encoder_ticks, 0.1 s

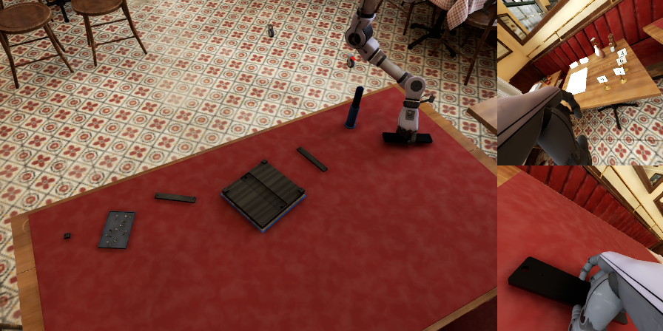R joints -9 3 78 -37 -59 84, 363 -385 12, 0 -1 -100, 41 -91 1, 25, tips 13 20 109, 23 75 110, 5 44 63, -12 43 56, -28 40 50. L joints -1 6 127 5 -89 3, 439 288 273, -1 0 -100, -100 1 1, 17, tips 15 -24 108, 23 -69 109, 5 -44 74, -11 -40 66, -27 -38 59. Torso joints 589. Base. Camera 455 -1699 1205, -36 53 -77, 83 56 0
1945,2084,2937,1629,1378,3000,25,13,20,109,23,75,110,5,44,63,-12,43,56,-28,40,50,2040,2118,3494,2106,1030,2087,17,15,-24,108,23,-69,109,5,-44,74,-11,-40,66,-27,-38,59,589,0,0,2048

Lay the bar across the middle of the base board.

1931,2087,3005,1646,1336,2965,10,17,41,101,22,53,100,5,45,63,-12,43,56,-28,40,50,2040,2117,3493,2105,1030,2086,17,15,-24,108,23,-69,109,5,-44,74,-11,-40,66,-27,-38,59,589,0,0,2048
